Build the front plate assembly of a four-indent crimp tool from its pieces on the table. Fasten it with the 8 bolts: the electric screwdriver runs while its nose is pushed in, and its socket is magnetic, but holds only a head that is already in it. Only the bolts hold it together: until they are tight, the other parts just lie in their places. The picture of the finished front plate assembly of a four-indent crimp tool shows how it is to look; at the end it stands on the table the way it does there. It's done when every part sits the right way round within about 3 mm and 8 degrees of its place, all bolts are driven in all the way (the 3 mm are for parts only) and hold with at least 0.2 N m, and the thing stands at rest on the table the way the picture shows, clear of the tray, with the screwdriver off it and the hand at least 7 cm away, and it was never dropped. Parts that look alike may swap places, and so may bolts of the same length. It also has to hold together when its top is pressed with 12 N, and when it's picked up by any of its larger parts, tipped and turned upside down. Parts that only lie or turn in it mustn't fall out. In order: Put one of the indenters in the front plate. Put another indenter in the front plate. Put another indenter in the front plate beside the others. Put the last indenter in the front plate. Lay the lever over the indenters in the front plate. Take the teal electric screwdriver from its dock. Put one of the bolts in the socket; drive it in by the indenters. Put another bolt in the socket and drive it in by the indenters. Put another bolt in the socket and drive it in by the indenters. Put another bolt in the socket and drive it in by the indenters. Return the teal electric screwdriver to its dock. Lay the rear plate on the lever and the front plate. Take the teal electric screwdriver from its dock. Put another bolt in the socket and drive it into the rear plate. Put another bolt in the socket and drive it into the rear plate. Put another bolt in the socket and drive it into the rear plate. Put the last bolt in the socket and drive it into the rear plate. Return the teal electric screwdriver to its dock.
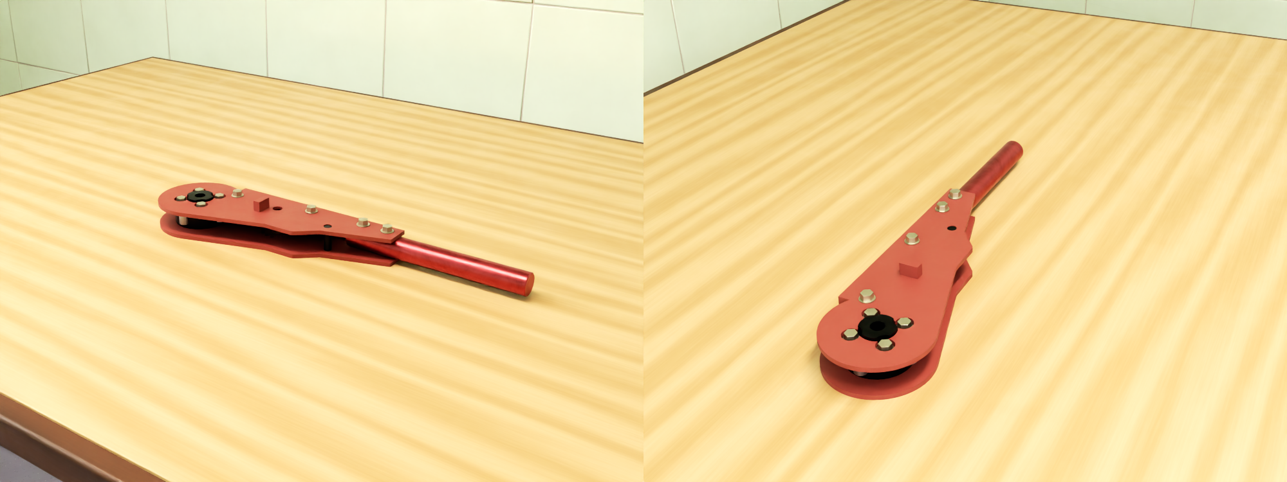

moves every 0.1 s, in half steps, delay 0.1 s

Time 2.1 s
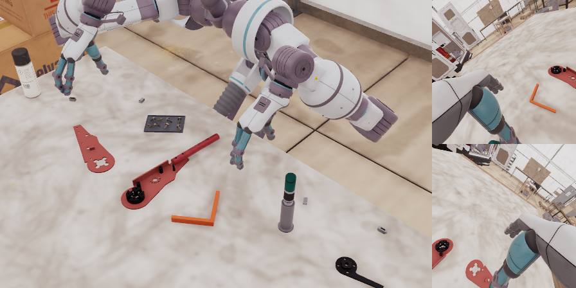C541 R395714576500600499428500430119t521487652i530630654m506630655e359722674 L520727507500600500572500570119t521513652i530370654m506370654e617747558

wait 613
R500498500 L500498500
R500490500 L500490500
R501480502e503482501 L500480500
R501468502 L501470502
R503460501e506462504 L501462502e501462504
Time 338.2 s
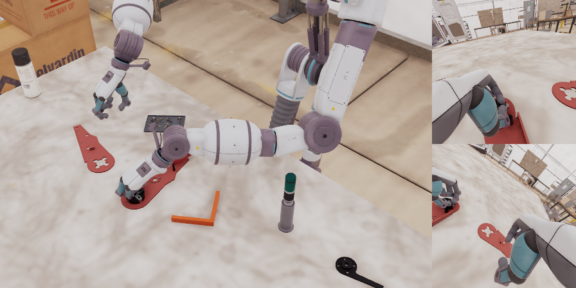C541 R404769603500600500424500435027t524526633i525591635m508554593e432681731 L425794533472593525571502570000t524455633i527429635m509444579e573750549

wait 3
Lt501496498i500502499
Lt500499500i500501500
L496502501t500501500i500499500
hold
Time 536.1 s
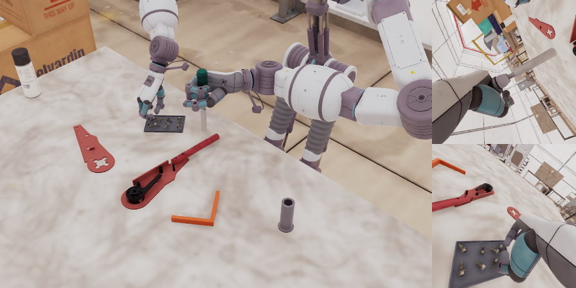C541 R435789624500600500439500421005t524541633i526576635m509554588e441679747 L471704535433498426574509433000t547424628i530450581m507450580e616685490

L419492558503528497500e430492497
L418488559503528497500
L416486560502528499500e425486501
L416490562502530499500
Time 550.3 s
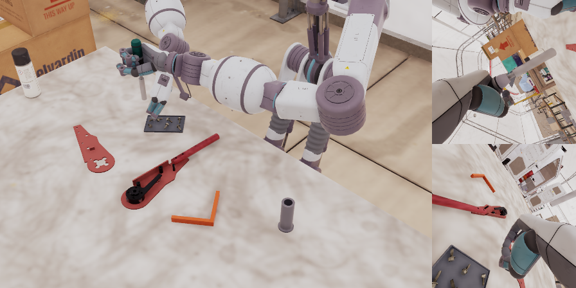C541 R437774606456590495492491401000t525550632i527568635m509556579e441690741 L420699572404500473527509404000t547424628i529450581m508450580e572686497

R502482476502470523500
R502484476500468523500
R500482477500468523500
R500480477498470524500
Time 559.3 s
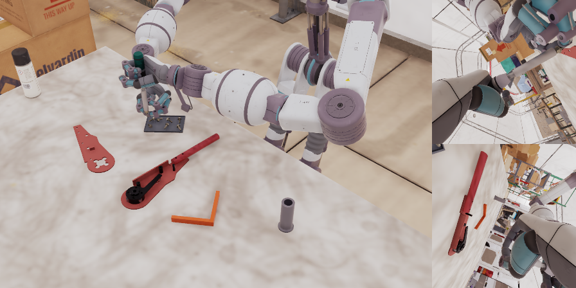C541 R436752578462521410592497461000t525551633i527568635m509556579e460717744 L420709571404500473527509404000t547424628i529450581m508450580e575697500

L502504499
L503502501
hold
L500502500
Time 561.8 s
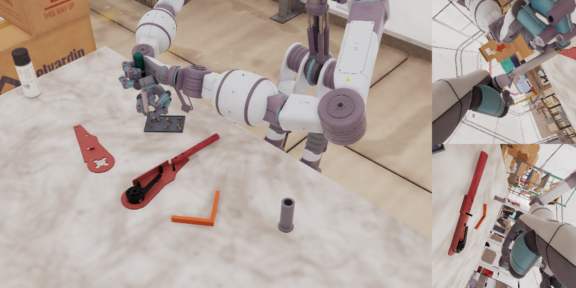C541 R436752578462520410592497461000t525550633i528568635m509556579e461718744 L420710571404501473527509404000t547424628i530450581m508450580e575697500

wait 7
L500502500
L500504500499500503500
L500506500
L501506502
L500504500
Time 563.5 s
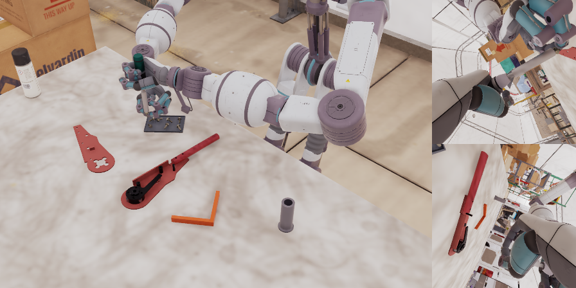C541 R436752578462521410592497461000t526550633i528568635m509556579e461718744 L420711571404501473527509404000t547424628i530450581m508450580e575698501

hold
Rt501516491 L501504502
hold
Ri504482487 L501506502
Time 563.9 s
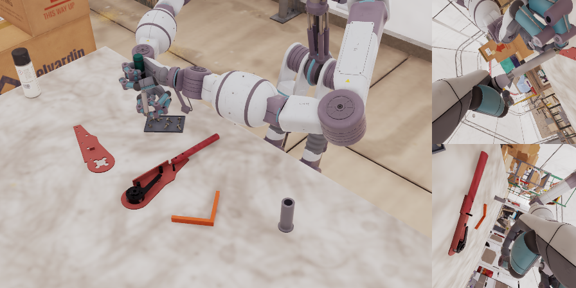C541 R436752578462520410592497460000t526550633i528568635m509556579e461718744 L420711571404501473527509404000t547424628i530450581m508450580e575699501

hold
Li501491492
L500504500
hold
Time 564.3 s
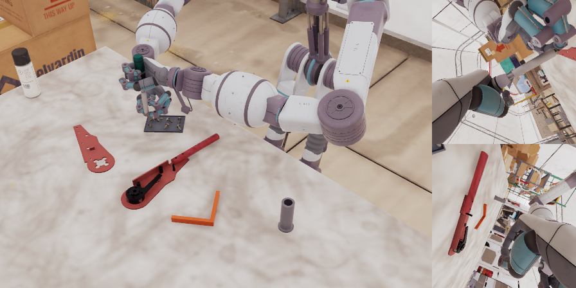C541 R436751578462520410592497461000t526550633i527568635m509556579e461718744 L420712571404501473527509404000t547424628i529450581m507450580e575699501

L502502499
L502500499
L502502499
Li502491492
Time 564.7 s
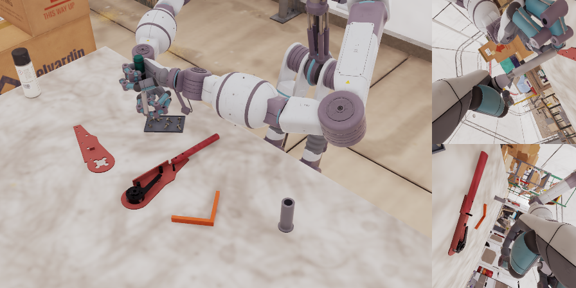C541 R436752578462520410592497461000t526550633i528568635m509556579e461718744 L420712571404501473527509404000t547424628i529450581m507450580e575700501

L500502500
hold
hold
hold
hold
Rt500516491
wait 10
Lm501496496
hold
hold
hold
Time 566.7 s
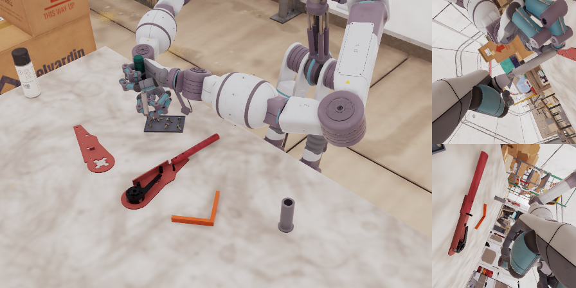C541 R436752578462520410592497461000t526550633i528568635m509556579e461718744 L420712571404501473527509404000t547424628i530450581m508450580e575700501

hold
hold
hold
Lm500495497
Li501491492
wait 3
Rt499516491
hold
hold
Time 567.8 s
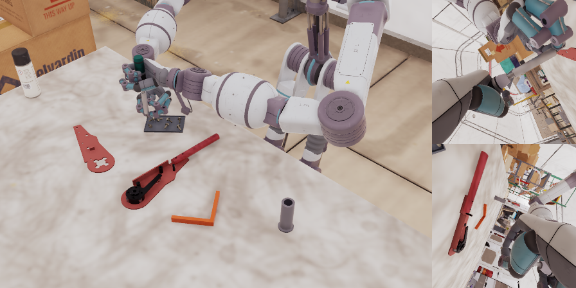C541 R436752578462520410592497461000t526550633i527569635m509556579e461718744 L420712571404501473527509404000t547424628i530450581m508450580e575700501

hold
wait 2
Ri504481486
hold
hold
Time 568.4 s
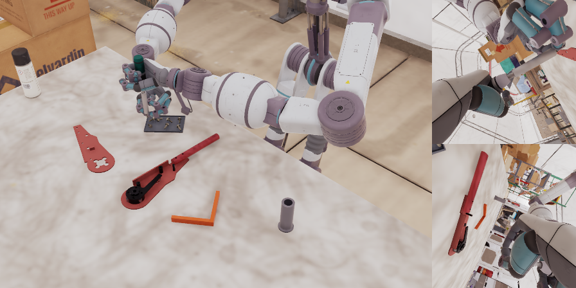C541 R436752578462520410592497461000t526550633i528568635m509556579e461718744 L420712571404501473527509404000t547424628i530450581m508450580e575700501

hold
hold
hold
hold
hold
Lm500496497
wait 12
Rt500509495i502489493
Rt500501500i500499500 L500498500
Rt500499500i500501500 L500496500
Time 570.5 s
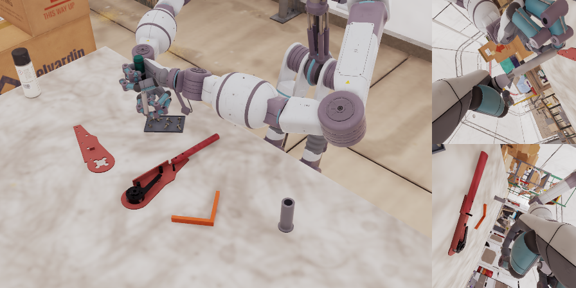C541 R436752578462520410592497461000t526550633i528568635m509556579e461718744 L420712571404501473527509404000t547424628i530450581m508450580e575700501

hold
Rt500499500i500501500
Rt499498500i499502500
Rt499495500i499505500 Li502491492
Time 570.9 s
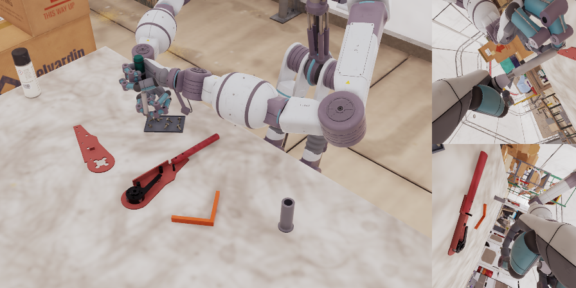C541 R436751578462520410592497461000t526549633i528570635m509556579e460718744 L420712571404500473527508404000t547424628i530450581m508450580e575701501

Rt498490500i499507500m500499506
Rt498489500m500498509
Rt499493500m500498509
Rt500499500m500500507
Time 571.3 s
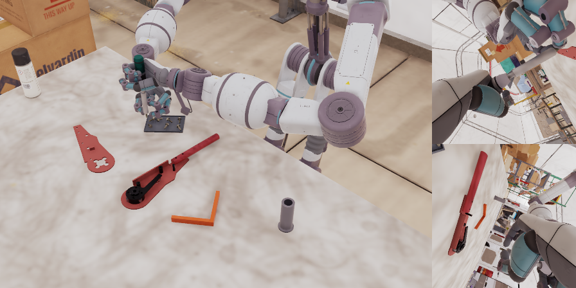C541 R436751578462521410592497461005t525540633i527576635m509554584e460717744 L420712571404500473527509404000t547424628i530450581m508450580e576701502

Rt500502500m500501505 Lm500495497
hold
hold
Rm500500501
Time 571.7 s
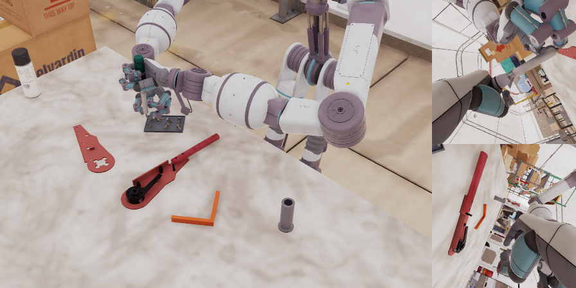C541 R436752578462521410592497461006t524540633i527577635m509554593e460717744 L420712571404499473527509404000t547424628i530450581m508450580e576701502

hold
Li501491492
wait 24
Li501491492
hold
hold
hold
hold
hold
hold
hold
hold
hold
hold
hold
hold
hold
hold
hold
hold
hold
Lm500495496
hold
hold
hold
hold
hold
hold
hold
hold
hold
hold
hold
hold
hold
hold
R501500502 L502498499m501495497
R504498511 L502486499
R509496524502500499500 L500474496
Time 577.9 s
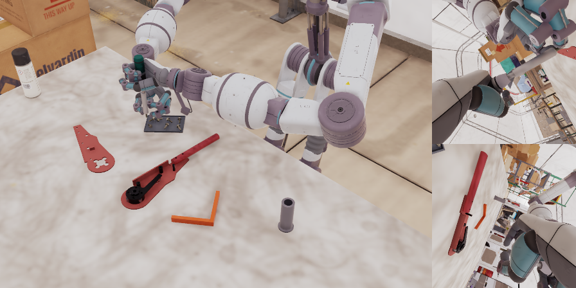C541 R436752578462521410592497461006t524540633i527577635m509554593e461717744 L420711571404500473527509404000t547424628i530450581m508450580e576701501

R517498539507500497500 L495480476e505482490
R518504547514500492500 L490502452
R511514541525502486500 L486532428
R505520530530504482500 L483552415m500495497
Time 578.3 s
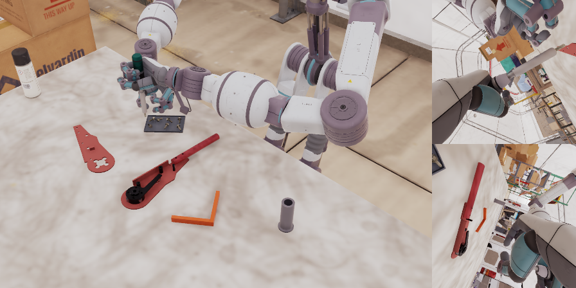C541 R439752587462528412592496460006t524540633i527577635m509554593e457706751 L419710565404500473527509404000t547424628i530450581m508450580e579704502

R499524526534504483500 L482568406501500497500
R502528527533502481500 L482570408
R500524528533504481500 L483564410e518614587
R504526526535504480500 L484564412
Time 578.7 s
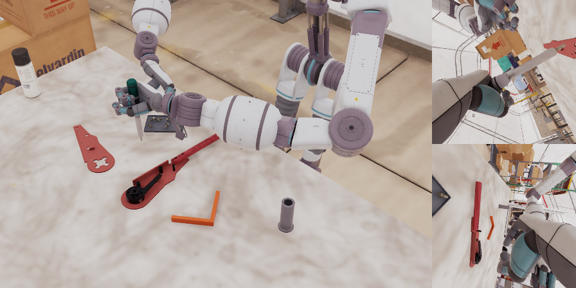C541 R440758592465552422590495456006t524540633i527577635m509554593e446689749 L415723546404501474526509404000t547424628i530450581m508450580e585728517

R503522525536504482500 L483564415499498498500
R503524525535502480500 L481562422
R503528525535502480500 L486564446m499495496
R502528523535504480500 L491562471
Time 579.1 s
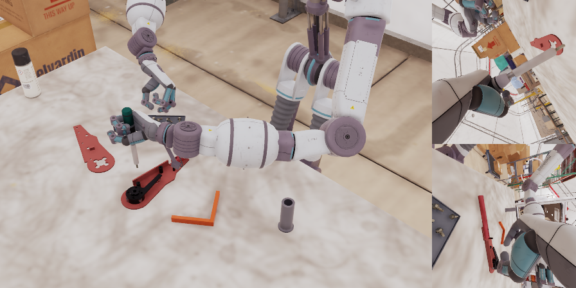C541 R440764598470571436588495453006t524540633i527577635m509554593e442683746 L412734531404500474526508404000t547424628i530450581m508450580e583737526

R500526523533504481500 L496548491
R502526523533504481500 L499532498
R503528525535504480500 L500516500
R502528523536504482500 L500506500
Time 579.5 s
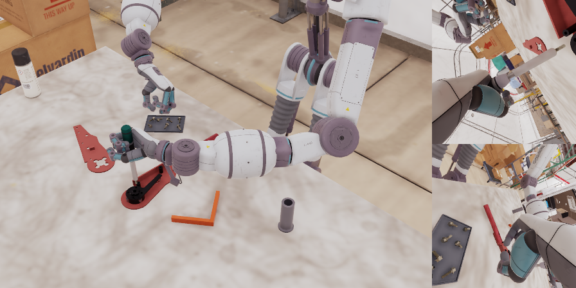C541 R441770604479587456586495449006t524540633i527577635m509554593e439683742 L411745527404500473527508404000t547424628i529450581m507450580e581742533

R500530522536504482500 Lm501495497
R501532519533504481500 L500500500
R501530521533504481500
R502530523534504483500
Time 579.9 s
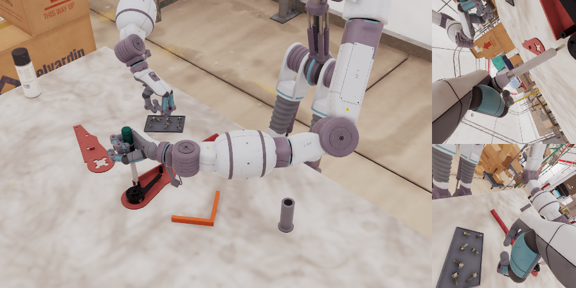C541 R442777610492598482584497446006t524540633i527577635m509554593e436688734 L411746527404501473527508404000t547424628i530450581m508450580e581742533

R501540519528504485500 Li502492491
R501548513520502490500
R501546508511502494500
R500532504
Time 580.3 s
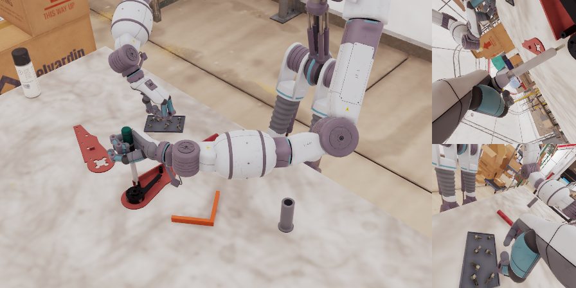C541 R442786614501600499583499444006t524540633i527577635m509554593e436694728 L411746527404501473527508404000t547424628i530450581m508450580e581742533

R501516502 Li501491492
hold
Lm500496497
R500500500 Li501492492
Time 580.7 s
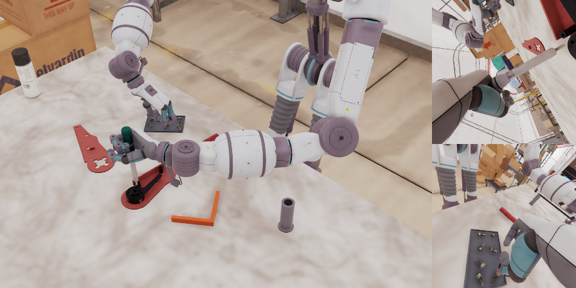C541 R442789615501600500582499443006t524540633i527577635m509554593e436694728 L411746527404501473527508404000t547424628i530450581m508450580e581742533

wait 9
Lm499496497
hold
hold
hold
hold
hold
Lm501496497
hold
hold
hold
hold
hold
hold
Lm500496498
hold
hold
hold
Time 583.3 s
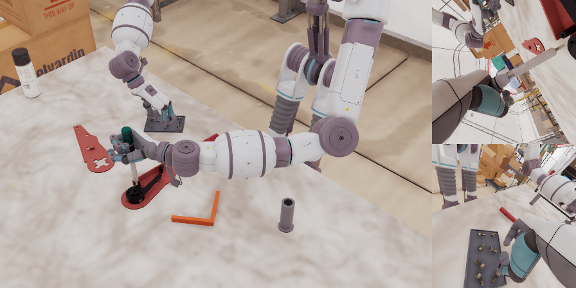C541 R442789615501600500582499443006t524540633i527577635m509554593e436694728 L411746527404501473527508404000t547424628i530450581m508450580e581742533

hold
hold
Lm500496497
hold
hold
Li501492493
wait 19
Li502493492
hold
hold
hold
Li501492492
hold
hold
hold
hold
Li501492492
hold
hold
hold
hold
hold
hold
hold
hold
hold
hold
hold
hold
hold
Li500492492
hold
hold
